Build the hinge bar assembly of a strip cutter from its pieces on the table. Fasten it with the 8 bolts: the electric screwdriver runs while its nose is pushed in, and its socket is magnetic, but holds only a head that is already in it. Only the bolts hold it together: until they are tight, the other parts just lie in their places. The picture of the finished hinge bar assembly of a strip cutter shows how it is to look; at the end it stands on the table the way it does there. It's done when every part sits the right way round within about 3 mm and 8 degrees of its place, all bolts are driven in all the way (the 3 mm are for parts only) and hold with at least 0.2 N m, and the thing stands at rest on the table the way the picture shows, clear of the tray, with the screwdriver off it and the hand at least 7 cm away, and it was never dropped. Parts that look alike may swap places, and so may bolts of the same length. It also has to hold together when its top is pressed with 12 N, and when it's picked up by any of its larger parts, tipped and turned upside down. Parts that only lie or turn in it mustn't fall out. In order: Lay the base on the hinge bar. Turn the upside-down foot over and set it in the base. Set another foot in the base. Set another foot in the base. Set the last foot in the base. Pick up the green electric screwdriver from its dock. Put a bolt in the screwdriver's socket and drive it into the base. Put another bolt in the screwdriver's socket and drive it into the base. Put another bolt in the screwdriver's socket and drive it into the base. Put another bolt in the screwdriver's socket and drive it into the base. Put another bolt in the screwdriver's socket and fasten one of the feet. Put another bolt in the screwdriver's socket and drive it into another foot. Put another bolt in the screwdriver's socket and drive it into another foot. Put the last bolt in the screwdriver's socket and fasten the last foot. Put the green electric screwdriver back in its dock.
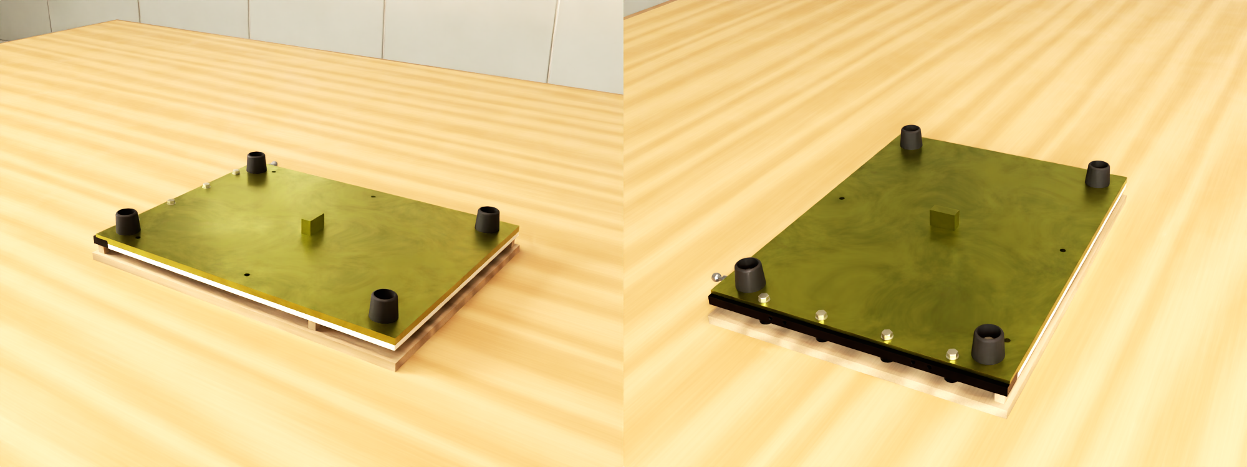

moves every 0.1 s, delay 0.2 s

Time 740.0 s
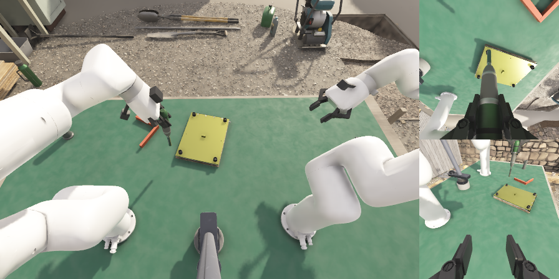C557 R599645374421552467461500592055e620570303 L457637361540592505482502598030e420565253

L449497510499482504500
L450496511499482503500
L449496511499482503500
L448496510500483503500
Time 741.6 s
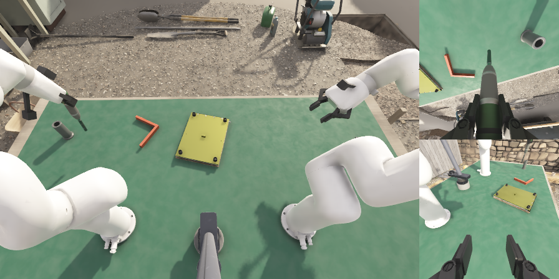C557 R599645374421552467461500592055e620570303 L367632379509593536405497531030e425559272

L448497510504483499500
L450496510505484499500
L456498507504486499500
L464501506503488499500
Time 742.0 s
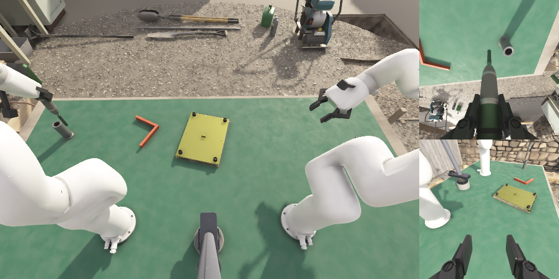C557 R599645374421552467461500592055e620570303 L344631383501591542400498506030e417557282

L474505505503491500500
L484510502502495500500
L495516501501498500500
L499523500
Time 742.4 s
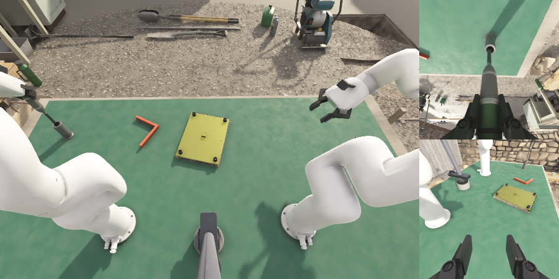C557 R599645374421552467461500592055e620570303 L333633385496589545400499493030e412557288

L501527501
L501529500
L501528500
L501525499
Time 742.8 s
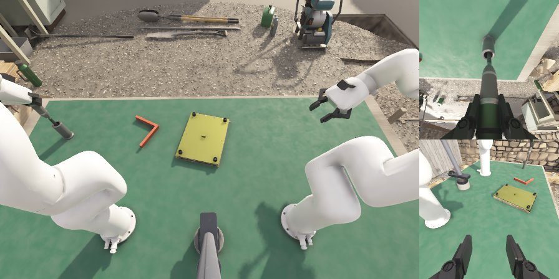C557 R599645374421552467461500592055e620570303 L332645385496589545400500493030e409558292

L501519500
L501513499
L500504500
hold
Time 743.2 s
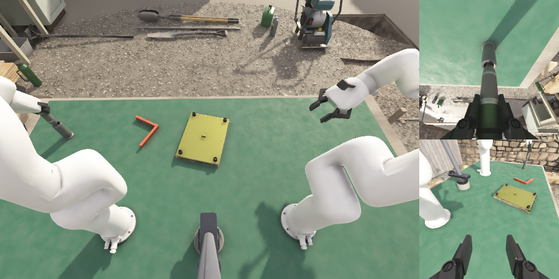C557 R599645374421552467461500592055e620570303 L332654385496589545400500492030e407558295

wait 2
L500499500
hold
L500500501
hold
L500502501
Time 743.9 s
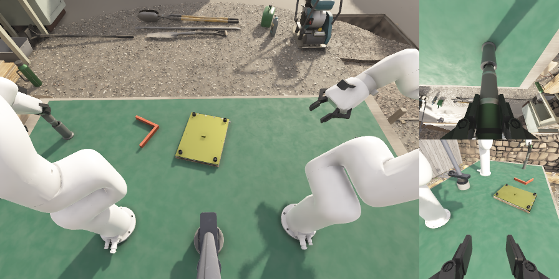C557 R599645374421552467461500592055e620570303 L332654385496589545400500492030e407558295

L500502500
L501504500
L500503500
L500504500
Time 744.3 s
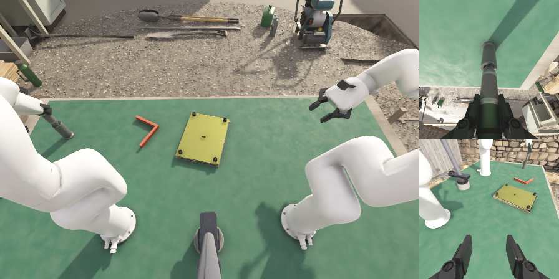C557 R599645374421552467461500592055e620570303 L333656385496589545400500492030e407558296

L500504499
L500503499
L500503499
hold
